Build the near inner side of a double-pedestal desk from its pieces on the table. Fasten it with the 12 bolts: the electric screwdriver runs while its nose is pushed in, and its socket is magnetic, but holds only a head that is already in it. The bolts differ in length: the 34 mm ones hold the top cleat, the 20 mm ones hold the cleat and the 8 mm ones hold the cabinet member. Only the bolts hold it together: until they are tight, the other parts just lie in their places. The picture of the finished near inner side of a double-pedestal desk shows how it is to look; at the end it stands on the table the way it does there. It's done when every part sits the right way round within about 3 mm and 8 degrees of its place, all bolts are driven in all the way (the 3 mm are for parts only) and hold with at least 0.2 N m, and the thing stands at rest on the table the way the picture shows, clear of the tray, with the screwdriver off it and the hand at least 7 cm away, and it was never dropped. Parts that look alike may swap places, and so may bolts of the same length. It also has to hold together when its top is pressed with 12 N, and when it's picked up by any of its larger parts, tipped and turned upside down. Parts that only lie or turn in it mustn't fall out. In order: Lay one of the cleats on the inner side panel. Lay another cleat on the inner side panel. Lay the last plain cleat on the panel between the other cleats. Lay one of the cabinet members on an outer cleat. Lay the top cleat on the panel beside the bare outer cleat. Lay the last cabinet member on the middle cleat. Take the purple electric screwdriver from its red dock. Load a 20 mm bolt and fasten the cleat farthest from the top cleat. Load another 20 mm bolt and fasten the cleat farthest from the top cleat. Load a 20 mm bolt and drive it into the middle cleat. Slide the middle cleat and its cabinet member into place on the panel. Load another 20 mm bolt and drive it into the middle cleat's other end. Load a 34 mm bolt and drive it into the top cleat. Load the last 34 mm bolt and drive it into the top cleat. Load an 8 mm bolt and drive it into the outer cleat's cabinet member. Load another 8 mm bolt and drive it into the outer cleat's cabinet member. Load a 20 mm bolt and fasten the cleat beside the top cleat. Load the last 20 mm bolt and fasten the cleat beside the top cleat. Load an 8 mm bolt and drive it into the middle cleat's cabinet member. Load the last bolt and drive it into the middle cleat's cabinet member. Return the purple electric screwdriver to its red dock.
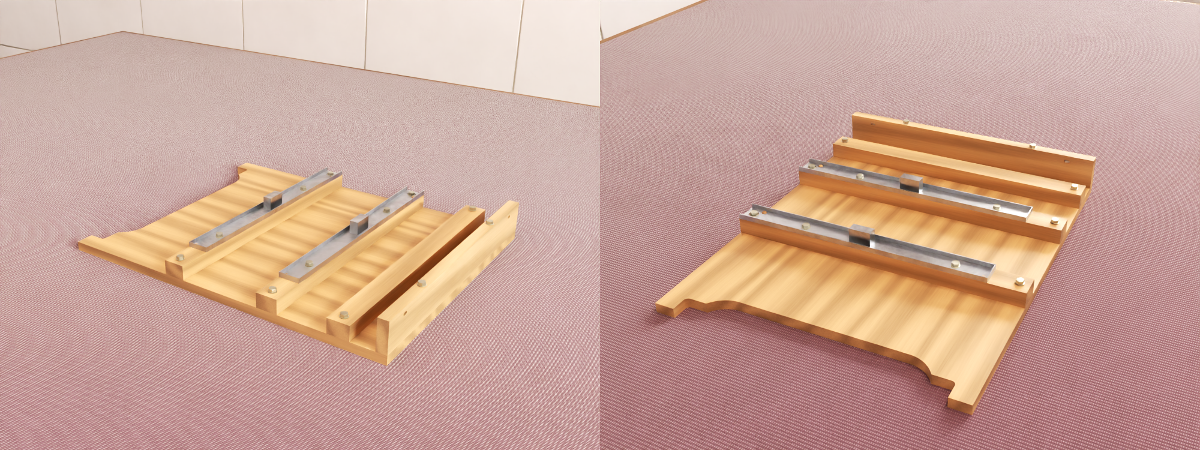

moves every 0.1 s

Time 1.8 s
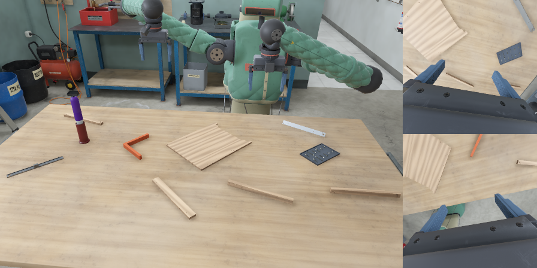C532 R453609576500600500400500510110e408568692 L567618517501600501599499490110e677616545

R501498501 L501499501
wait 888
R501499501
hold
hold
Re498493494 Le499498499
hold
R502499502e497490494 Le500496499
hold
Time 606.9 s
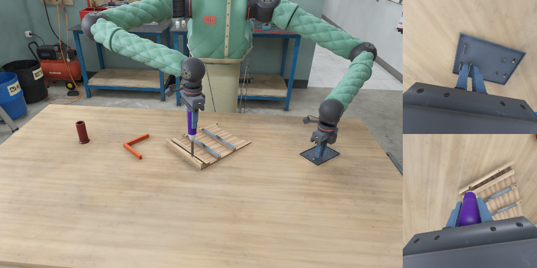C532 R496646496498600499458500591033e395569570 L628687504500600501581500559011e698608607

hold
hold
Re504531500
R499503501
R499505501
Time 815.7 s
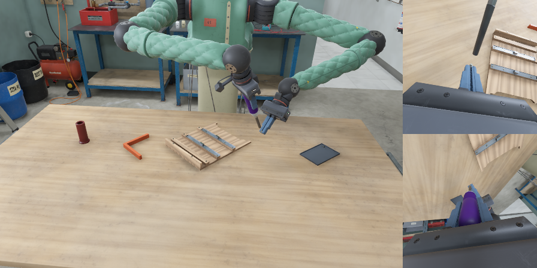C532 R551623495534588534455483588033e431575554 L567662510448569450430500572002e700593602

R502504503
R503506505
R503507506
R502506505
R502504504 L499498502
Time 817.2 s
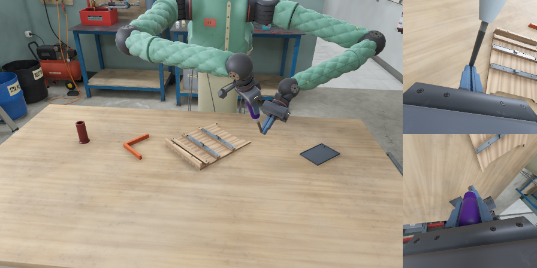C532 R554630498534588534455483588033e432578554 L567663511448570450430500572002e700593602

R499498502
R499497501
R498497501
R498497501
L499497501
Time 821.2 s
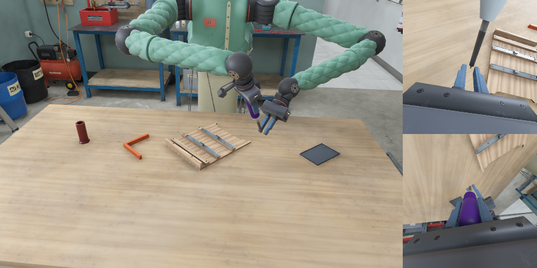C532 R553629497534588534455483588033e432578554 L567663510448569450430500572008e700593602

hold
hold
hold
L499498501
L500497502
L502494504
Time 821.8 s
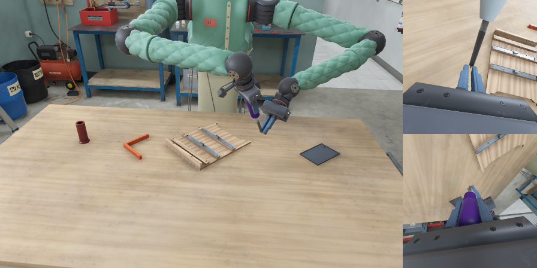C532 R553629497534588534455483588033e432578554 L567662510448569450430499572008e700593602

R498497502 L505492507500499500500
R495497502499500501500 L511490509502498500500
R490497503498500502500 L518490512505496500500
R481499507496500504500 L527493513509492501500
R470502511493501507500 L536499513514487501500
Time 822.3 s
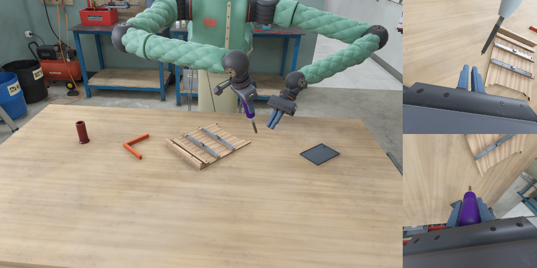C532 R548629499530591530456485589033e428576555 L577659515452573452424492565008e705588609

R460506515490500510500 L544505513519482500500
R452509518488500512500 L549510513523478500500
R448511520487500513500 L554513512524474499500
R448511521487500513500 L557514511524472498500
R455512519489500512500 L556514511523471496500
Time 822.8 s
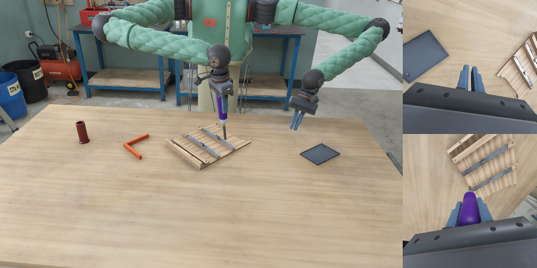C532 R523636508509599508458497591033e408568563 L605665521470590469405475519008e711583620

R463512515491500510500 L557515511522470495500
R472512511494500508500 L556517512521469493500e501497502
R481510507496500505500 L553519511519470492500
R490509504 L548522509516472492500
R496508502499500501500 L541525509513475492500
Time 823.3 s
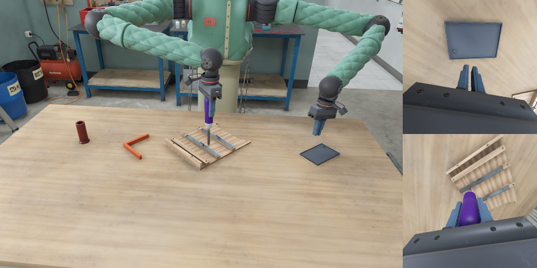C532 R512643512499600499459500591033e400566567 L632676526492599492408490461008e713581624

R499504501 L529525507510481493500
L518522505507486494500
R499499501 L510518503504492496500
R499498502 L504512502
L501507501500499499500
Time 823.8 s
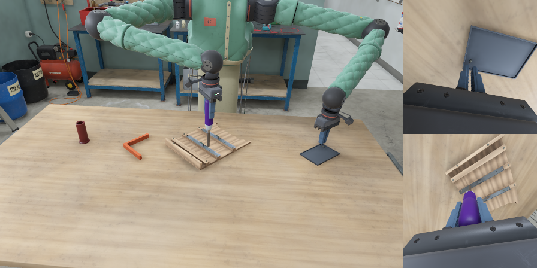C532 R512644512498600499459500591033e400566567 L640686528500600500416500445008e712584622

L499503501
hold
L499499501
hold
hold
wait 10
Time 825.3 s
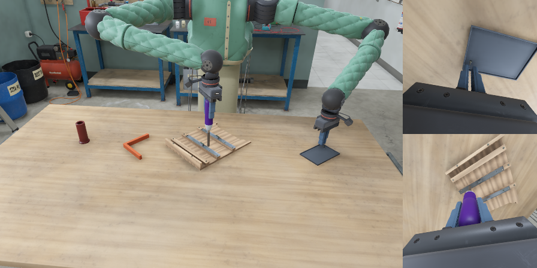C532 R512644512498600499459500591033e400566567 L640687528500600500417500445008e712585622

hold
hold
hold
hold
hold
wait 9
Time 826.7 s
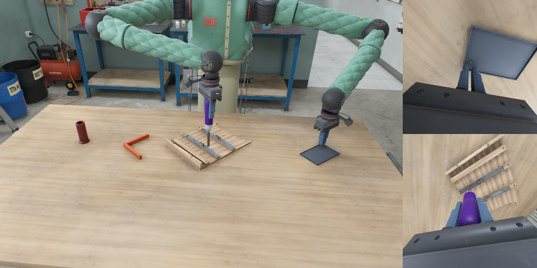C532 R512644512498600499459500591033e400566567 L640687528500600500417500445008e712585622

hold
hold
hold
hold
hold
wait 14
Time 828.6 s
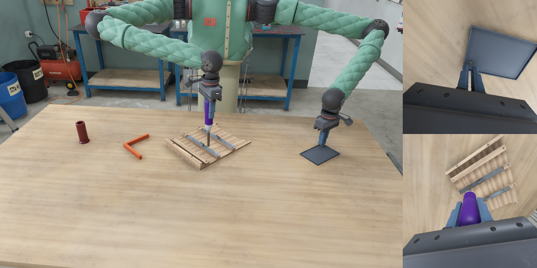C532 R512644512498600499459500591033e400566567 L640687528500600500417500445008e712585622

hold
hold
hold
hold
hold
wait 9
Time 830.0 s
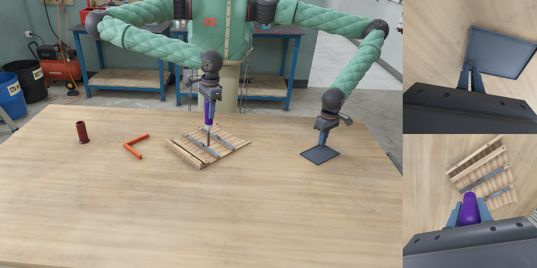C532 R512644512498600499459500591033e400566567 L640687528500600500417500445008e712585622

hold
hold
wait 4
R500499501
R501501502
R502503502
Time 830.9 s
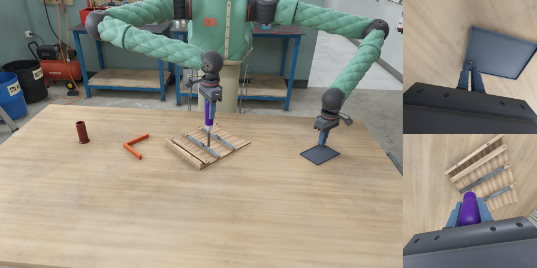C532 R513645512498600499459500591033e401567567 L640687528500600500417500445008e712585622

R502504502
R501503502
R500502501
hold
hold
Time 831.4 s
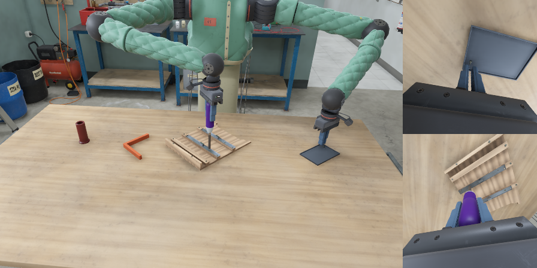C532 R513647512498600499459500591033e401568566 L640687528500600500417500445008e712585622

R499497502
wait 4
R499498501
R500500501
R500501501
hold
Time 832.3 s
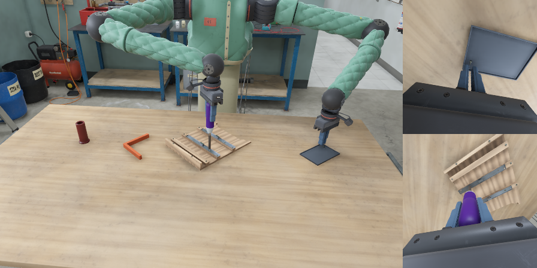C532 R514648512498600499459500591033e401569566 L640687528500600500417500445008e712585622

R499499501
R499498501
hold
hold
hold
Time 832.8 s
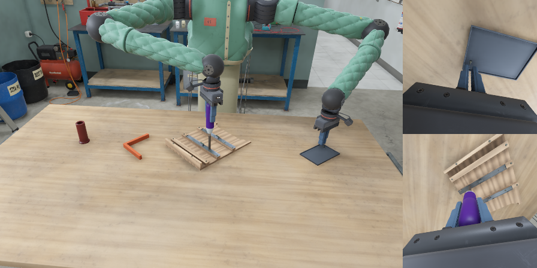C532 R513648512498600499459500591033e401569566 L640687528500600500417500445008e712585622

hold
R499498501
R499501501
R499503501
R499504501
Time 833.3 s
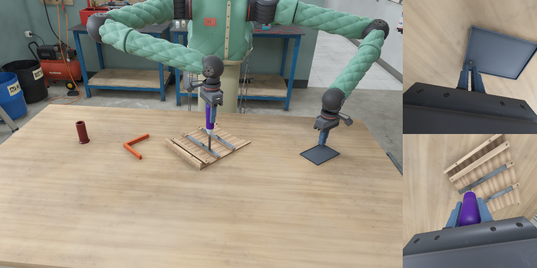C532 R514649512498600499459500591033e402569566 L640687528500600500417500445008e712585622

R499504501
R499504501
hold
hold
hold
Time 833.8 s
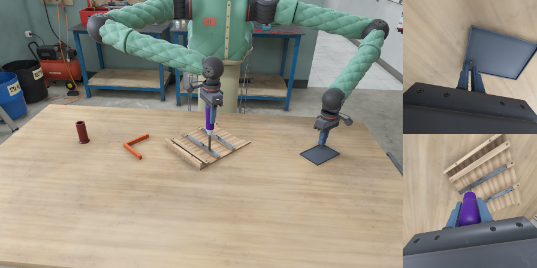C532 R514650512498600499459500591033e402570566 L640687528500600500417500445008e712585621

hold
hold
Re504517499
R499503501
hold
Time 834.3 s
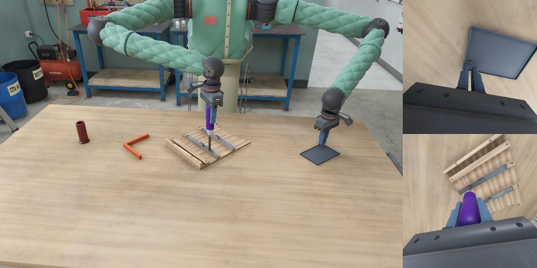C532 R514650512498600499459500591033e402573566 L640687528500600500417500445008e712583621

hold
hold
R499503502
hold
R499503501
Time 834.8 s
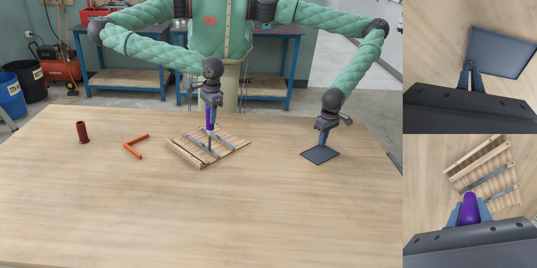C532 R514650512498600499459500591033e401573566 L640687528500600500417500445008e712584621

R499503501
hold
hold
R499504501
hold
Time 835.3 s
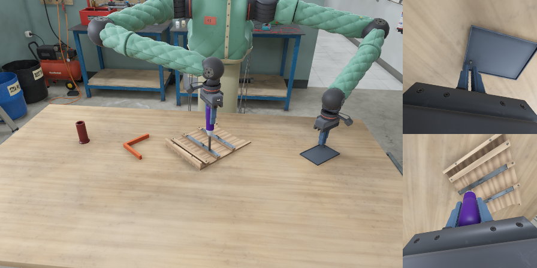C532 R514651512498600499459500591033e402573566 L640687528500600500417500445008e712584621

hold
L499498501500500500503
L500499500501500499500
L501499499502500498500
L501500499503500496500
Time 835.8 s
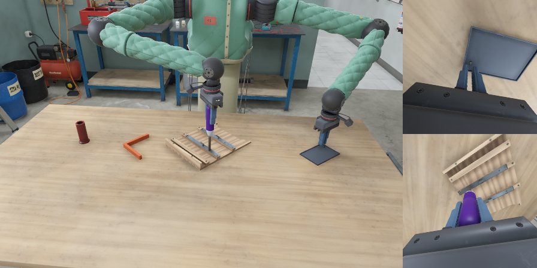C532 R514651512498600499459500591033e402573566 L640687528502600501417502445011e711584620

R499504502 L502500498503500495500
L502500498503500495500
L501500498503500495500
L501501499502500496500
R499504501 L501503499501500498500
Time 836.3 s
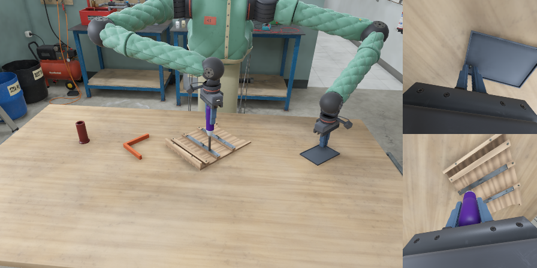C532 R514651512498600499459500591033e402573566 L641688526510599506417512445011e709586615

L500503500
L499501501
hold
L499498501500500500496
hold
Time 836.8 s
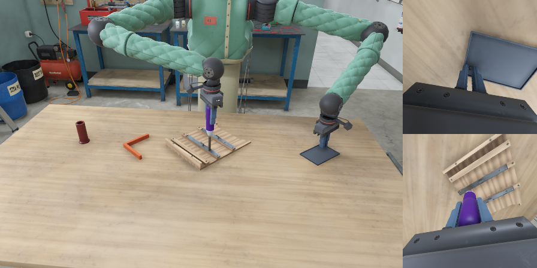C532 R514651512498600499459500591033e402573566 L641689526510599507417512445011e708586615

hold
hold
hold
L499499501500500500497
hold
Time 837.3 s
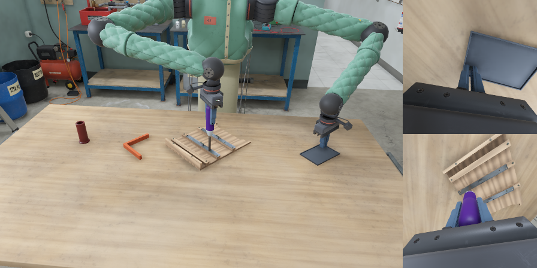C532 R514651512498600499459500591033e402573566 L641690526510599507417512445006e708586615

hold
L500498501
L499497500
hold
L498497498
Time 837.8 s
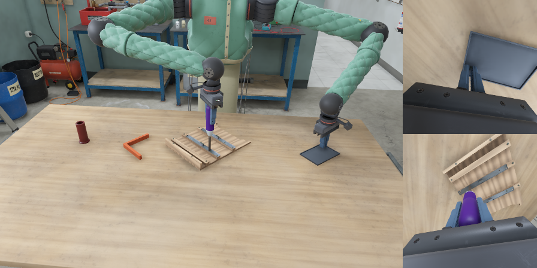C532 R514651512498600499459500591033e402573566 L641689526510599507417512445006e708586615

L497498496
hold
L499500499500500500505
hold
hold
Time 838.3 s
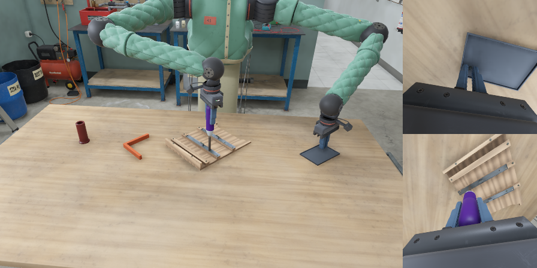C532 R514651512498600499459500591033e402573566 L641690525510599507417512445011e708587613

hold
hold
L499498500
hold
hold
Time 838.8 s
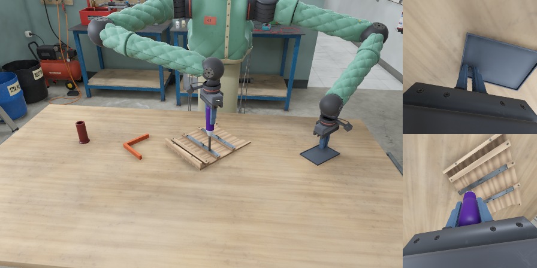C532 R514651512498600499459500591033e402573566 L641690524510599507417512445011e707587613

hold
L499496501
L499494502499500501500
L498493503497500504500
L497493504495500506500
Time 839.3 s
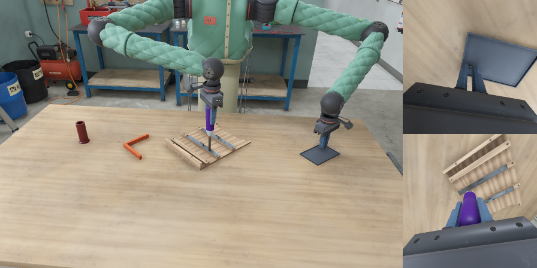C532 R514651512498600499459500591033e402573566 L640688525507600505417509445011e709586615

L497494505495500506500
L497496504497500505500
L498497503498500503500
hold
hold
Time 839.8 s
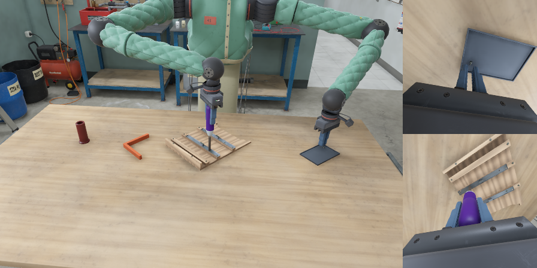C532 R514651512498600499459500591033e402573566 L639687526500600500417500445011e711584620

hold
hold
hold
hold
hold
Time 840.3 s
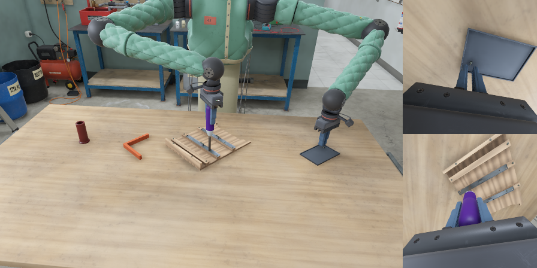C532 R514651512498600499459500591033e402573566 L640687526500600500417500445011e711584620

hold
hold
hold
hold
hold
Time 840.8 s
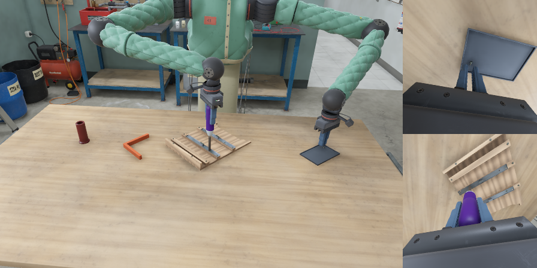C532 R514651512498600499459500591033e402573566 L640687526500600500417500445011e711584620

hold
hold
hold
hold
L499499501
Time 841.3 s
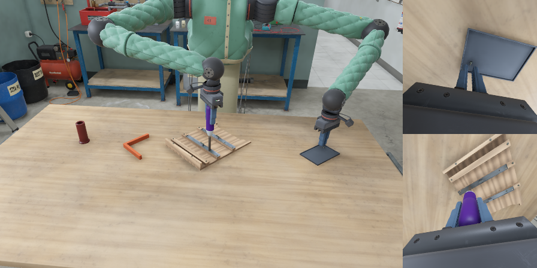C532 R514651512498600499459500591033e402573566 L640687526500600500417500445011e711584620

L499501501500499500500
L500504501
L500505501500499500500
L499505501
L499503501
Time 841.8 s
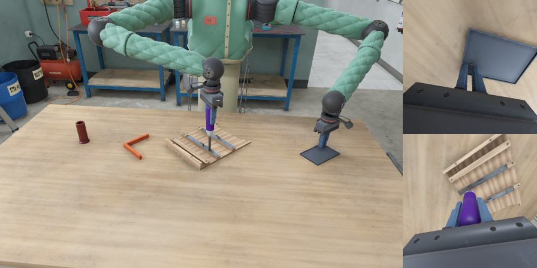C532 R514651512498600499459500591033e402573566 L640690526500600500417500444011e711585619

L499502501
hold
hold
L499498501500500500496
hold
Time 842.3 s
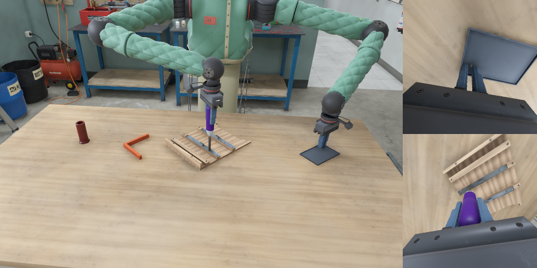C532 R514651512498600499459500591033e402573566 L639690526500600500417500444011e710586619

hold
hold
hold
L500498500
hold
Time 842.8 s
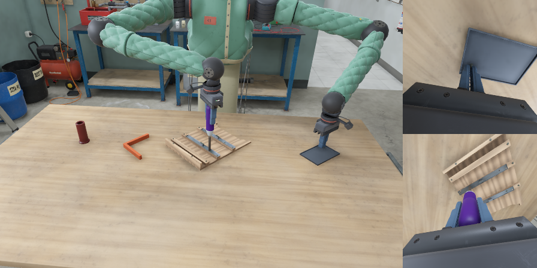C532 R514651512498600499459500591033e402573566 L640690526500600500417500444004e710586619

L501498499
hold
L500499500
L499500501
hold
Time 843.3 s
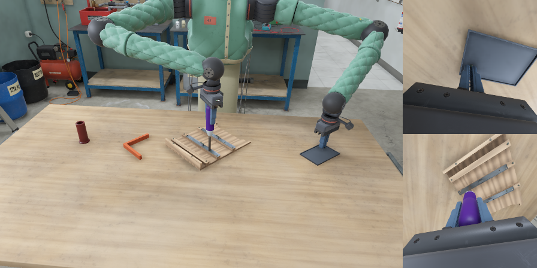C532 R514651512498600499459500591033e402573566 L640690526500600500417500444004e710586619

L499499502500500500495
hold
hold
L499499501
hold
